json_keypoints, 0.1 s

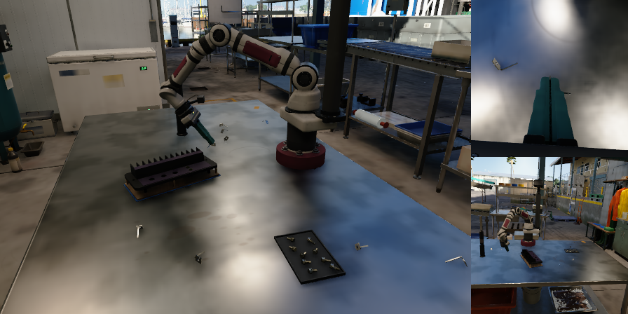R 276 -207 33, -57 15 -81, 49 85 -19, 0. Camera 518 965 480, -25 -88 -40, -96 29 -2
{"arm": {"points": [344.8, -225.5, 130.1, 271.4, -215.9, 35.1, 281.4, -198.8, 31.3]}}

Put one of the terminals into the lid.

{"arm": {"points": [338.1, -212.1, 142.1, 270.7, -214.6, 42.3, 280.6, -197.5, 37.3]}}
